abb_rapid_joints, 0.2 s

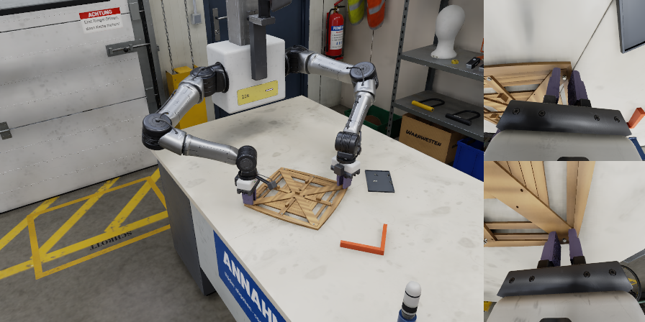R joints 79 55 -101 110 -103 73 -160, 466 -281 25, -1 0 -100, 61 -79 -1, 17. L joints 91 15 -118 76 99 -64 159, 587 66 30, 0 0 -100, 98 18 0, 17. Torso joints 252. Base. Camera 1524 -851 896, -77 40 -51, 49 87 -6
T_ROB_R: MoveAbsJ [79.2,55.4,-101.3,110.0,-102.9,73.3,-160.3], vmax, fine, tool0;
T_ROB_R: g_MoveTo 17.3;
T_ROB_L: MoveAbsJ [91.3,14.7,-117.9,76.0,98.7,-63.7,159.5], vmax, fine, tool0;
T_ROB_L: g_MoveTo 17.0;
Set_torso [251.5];
Set_base [0.0,0.0,0.0];

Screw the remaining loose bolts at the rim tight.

T_ROB_R: MoveAbsJ [79.1,55.4,-101.2,109.8,-102.8,73.3,-160.0], vmax, fine, tool0;
T_ROB_L: MoveAbsJ [91.1,14.5,-117.9,75.6,98.7,-63.6,159.8], vmax, fine, tool0;
